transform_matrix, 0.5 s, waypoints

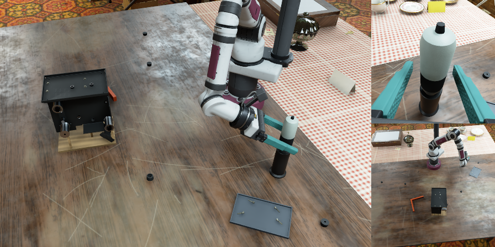R 276 217 130, -31 83 -46, 94 35 -1, 64. Camera 1024 250 795, -68 -31 -66, -42 91 1
matrix: -0.153 0.938 -0.312 0.276 0.435 0.348 0.830 0.217 0.887 -0.008 -0.462 0.130; gripper: 0.064

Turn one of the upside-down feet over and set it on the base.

matrix: -0.185 0.933 -0.309 0.296 0.426 0.360 0.830 0.163 0.885 0.022 -0.464 0.160
